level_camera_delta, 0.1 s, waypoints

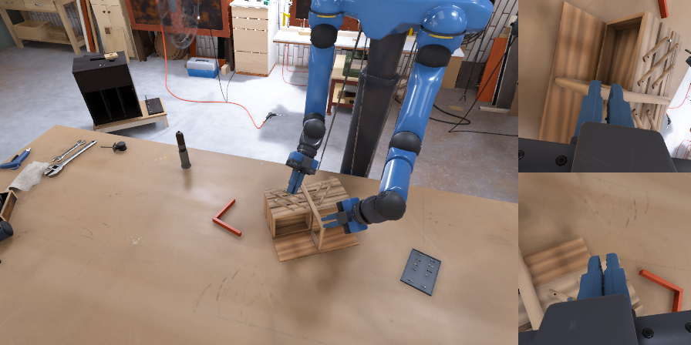R 103 737 737, -37 59 -72, -89 -45 9, 6. L 206 767 625, -56 74 37, -22 -57 79, 10. Base. Camera 948, -1 67 75, 100 1 0

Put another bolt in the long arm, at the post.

R502514494517499470494 L563536472475522502501 B500500500
